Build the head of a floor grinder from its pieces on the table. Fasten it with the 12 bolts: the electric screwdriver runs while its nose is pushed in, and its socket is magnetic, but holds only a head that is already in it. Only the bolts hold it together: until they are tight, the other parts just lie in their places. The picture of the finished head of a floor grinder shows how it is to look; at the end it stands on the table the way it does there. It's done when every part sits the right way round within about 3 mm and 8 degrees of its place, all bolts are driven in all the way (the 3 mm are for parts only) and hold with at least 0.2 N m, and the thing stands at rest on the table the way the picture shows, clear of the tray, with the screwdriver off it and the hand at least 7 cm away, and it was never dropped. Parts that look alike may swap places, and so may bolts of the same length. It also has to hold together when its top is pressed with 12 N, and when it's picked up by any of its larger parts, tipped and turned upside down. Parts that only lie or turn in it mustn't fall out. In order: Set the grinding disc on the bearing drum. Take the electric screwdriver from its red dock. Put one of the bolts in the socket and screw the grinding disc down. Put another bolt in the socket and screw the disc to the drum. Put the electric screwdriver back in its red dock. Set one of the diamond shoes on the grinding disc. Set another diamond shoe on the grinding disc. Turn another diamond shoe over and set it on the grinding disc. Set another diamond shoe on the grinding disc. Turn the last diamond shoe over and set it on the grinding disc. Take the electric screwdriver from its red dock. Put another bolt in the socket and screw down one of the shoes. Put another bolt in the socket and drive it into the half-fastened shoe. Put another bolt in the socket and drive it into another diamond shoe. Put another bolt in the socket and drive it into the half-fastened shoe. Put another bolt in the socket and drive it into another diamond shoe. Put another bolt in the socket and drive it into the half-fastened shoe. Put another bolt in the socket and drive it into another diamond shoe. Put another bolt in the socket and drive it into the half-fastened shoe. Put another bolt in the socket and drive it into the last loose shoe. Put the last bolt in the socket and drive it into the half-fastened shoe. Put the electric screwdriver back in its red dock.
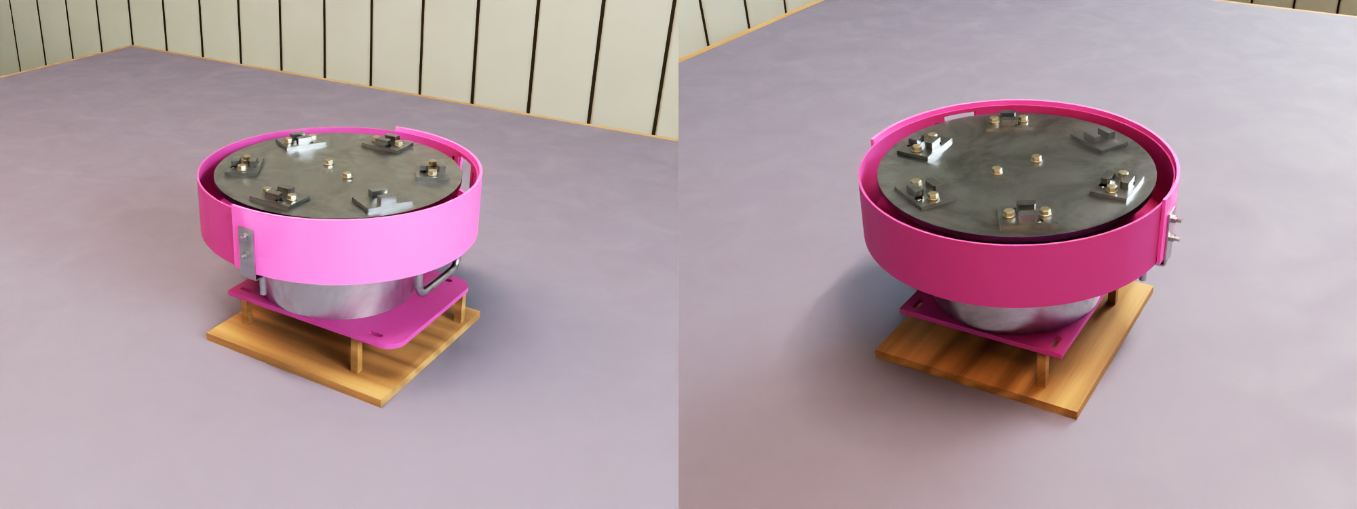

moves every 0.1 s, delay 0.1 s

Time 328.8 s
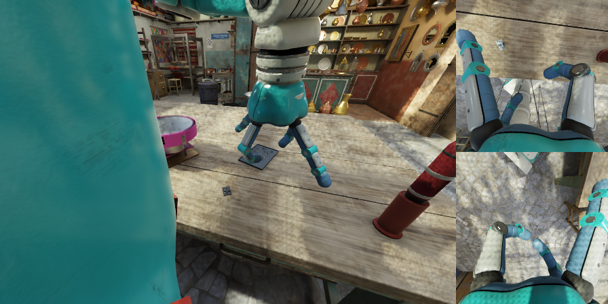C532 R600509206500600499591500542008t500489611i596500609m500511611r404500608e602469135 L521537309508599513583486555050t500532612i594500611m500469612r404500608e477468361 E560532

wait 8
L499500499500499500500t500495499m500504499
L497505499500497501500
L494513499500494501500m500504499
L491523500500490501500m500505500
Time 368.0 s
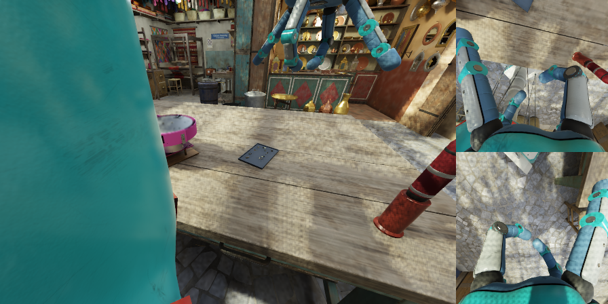C532 R600508206500600499591500542008t500489611i596500609m500511611r404500608e602469135 L532504317500600501577500563032t500523611i596500609m500477611r404500609e472447358 E560532

R499498498 L501498499e502496499 B500500494
R499498494500502500500 L504498497500501500500 B500500484
R498499487500503500500 L509498494500503500500 B500500473
R497499482500504500500 L512499491500504500500 B500499465
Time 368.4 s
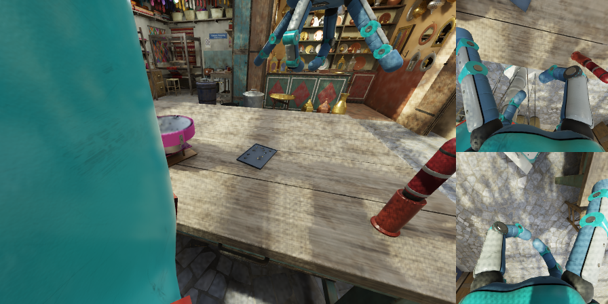C532 R600509205500600499591500541008t500489611i596500609m500511611r404500608e602469134 L532504316500600500578500563032t500523611i596500609m500477611r404500609e473447358 E560532

R497499482500504500500 L514499491500504500500 B500498457
R498499483500504500500 L514499492500504500500 B500497448
R499499483500504500500 L513498491500504500500 B500495442
R499498484500503500500 L511498490500503500500 B500494436
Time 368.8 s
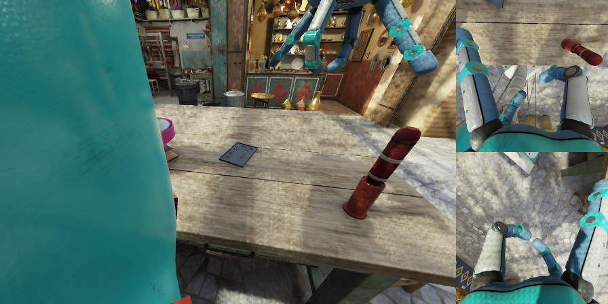C532 R599509197500600499594500535008t500489611i596500609m500511611r404500608e598467126 L538504313500600500581500558032t500523611i596500609m500477611r404500609e481448357 E560532

R498498485500503500500 L510498491500503500500 B500491431
R499498487 L510499492500503500500 B500489427
R500499488500502500500 L509499492 B500487426
R501499490 L506498493 B500484427
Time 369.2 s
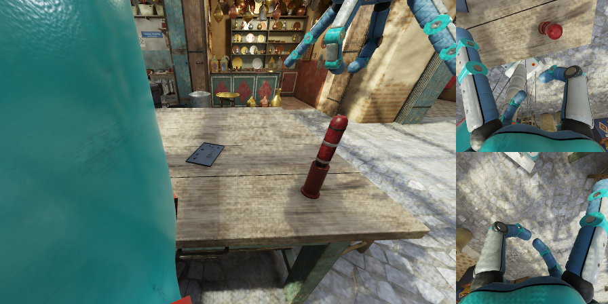C532 R599509191500600500595500531008t500489611i596500609m500511611r404500608e594465119 L543504309499600500584500554032t500523611i596500609m500477611r404500609e487448355 E560532

R502498493 L503498494 B499481428
R502498495 L502499495 B499479430
R503499497 L501499496 B498476431
R503499497 L500499496 B498474433
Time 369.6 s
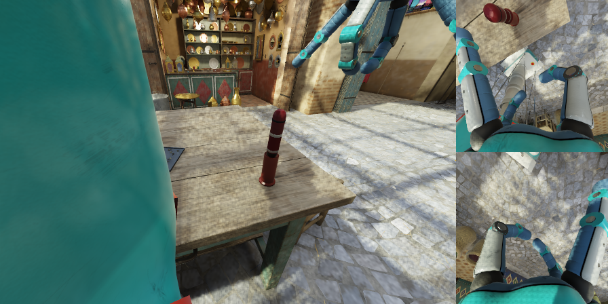C532 R600509187500600499595500530008t500489611i596500609m500511611r404500608e588463114 L545504306499600500584500554032t500523611i596500609m500477611r404500609e494448353 E560532

R503498498500499500500 L499498496 B498471436
R504498500500498500500 L498498497500499500500 B497469444
R505499505500497500500 L495499500500497500500 B497466454
R504498508500497500500 L492499502500497499500 B497464456
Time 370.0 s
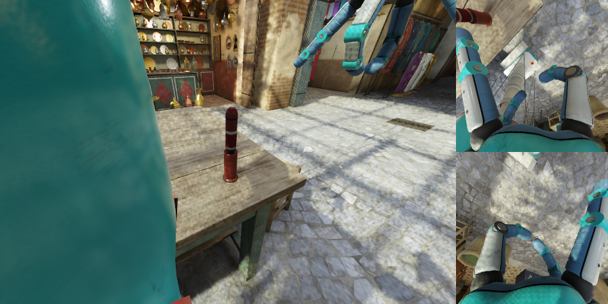C532 R601509187500600500595500531008t500489611i596500609m500511611r404500608e591463116 L545504305499600500584500555032t500523611i596500609m500477611r404500609e491448353 E560532

R504498506500498500500 L493499500500498500500 B497462463
R504499506500497500500 L494498501500497500500 B497461470
R502498506 L492498501500497500500 B498460470
R500498503500498499500 L493498499 B499459475
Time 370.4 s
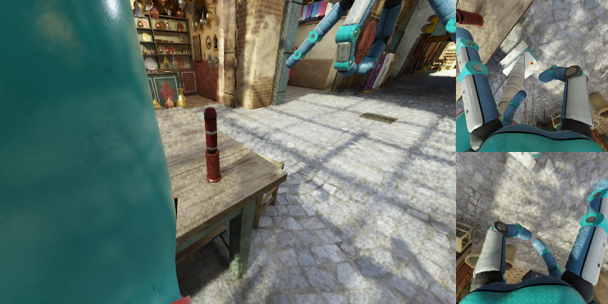C532 R603509190499600500593501536008t500489611i596500609m500511611r404500608e593465119 L542504305500600500581500558032t500523611i596500609m500477611r404500609e488447354 E560532

R502499506500498500500 L493499501500498500500 B499458488
R504499512500497500500 L490499505500496500500 B495458492
R501497511500497500500 L490498504 B487458490
R496497500 L495497499 B479460481
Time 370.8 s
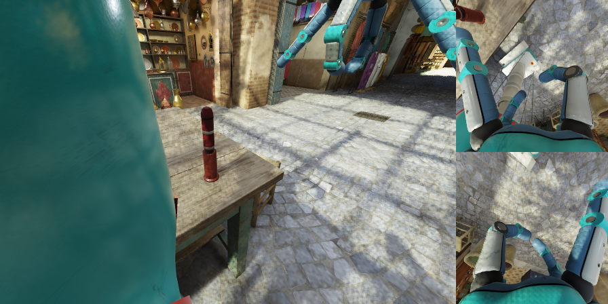C532 R605509194500600499592501540008t500489611i596500609m500511611r404500608e595467122 L539504306499600500578500562032t500523611i596500609m500477611r404500609e482447354 E560532

R496498492500501499500 L501497495501501500500 B471461477
R497499493500502499500 L504498497500502500500 B464462477
B457463477
R497498499500501500500 B450464477
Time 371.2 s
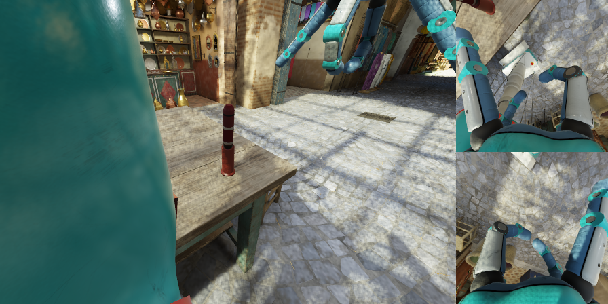C532 R604509193500600499592500539008t500489611i596500609m500511611r404500608e595466122 L540504306499600500579500561032t500523611i596500609m500477611r404500609e486447355 E560532

R497498499 L497498499 B445465477
R497498500 L497498500 B441466477
R499499502 L498499502 B437467478
R498499502 L498499503 B435468478
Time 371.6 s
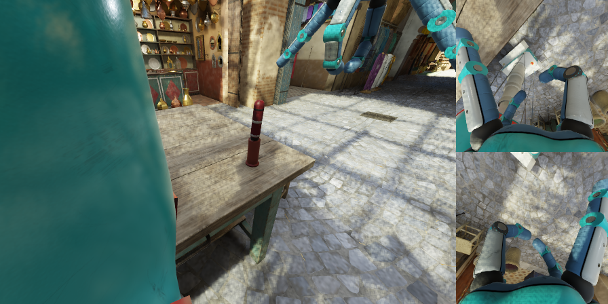C532 R604509193500600499593500538008t500489611i596500609m500511611r404500608e596466122 L540504306500600500579500561032t500523611i596500609m500477611r404500609e486447355 E560532

R496498501 L497498501 B435470478
R498499502 L498499502 B434471478
R499499502 L498499502 B436472478
R498498502 L498498502 B440473478
